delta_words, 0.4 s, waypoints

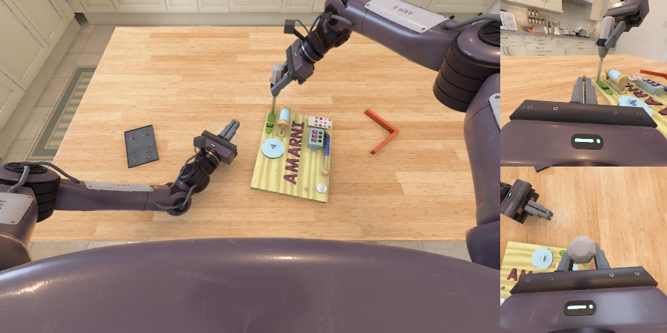R 76 486 540, -60 80 0, 0 0 100, 34. L -48 554 438, 50 -1 86, 87 0 -50, 3. Base. Head 0 62. Camera 633, 0 88 47, 100 0 0

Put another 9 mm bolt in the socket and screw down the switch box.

R left 13 up 93 near 8 tipaway 0 close 10 L right 0 tipaway 0 open 3 B500500500 E500499
